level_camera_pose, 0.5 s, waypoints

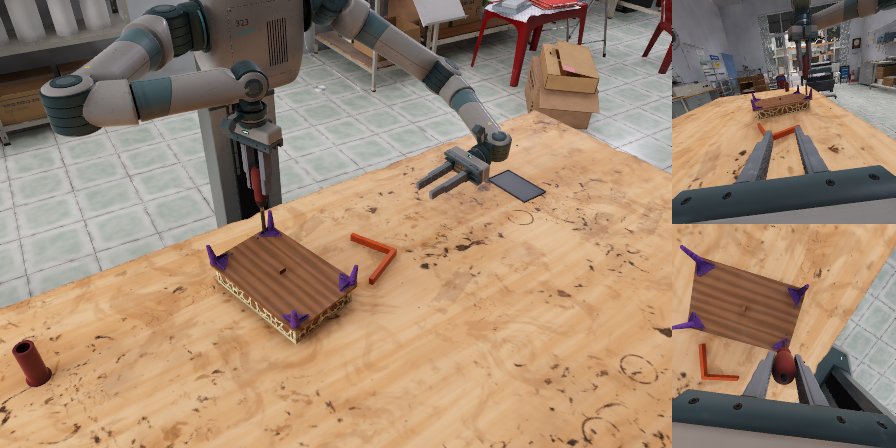R -182 711 1058, 0 100 0, -81 0 59, 35. L 243 810 1188, -82 19 -55, -56 -1 83, 40. Base. Camera 1684, 0 62 79, 100 0 0
R454678515500600500419500559035 L561703547418519445444499583040 B500500500

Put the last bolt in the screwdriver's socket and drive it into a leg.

R455679515500600500419500559000
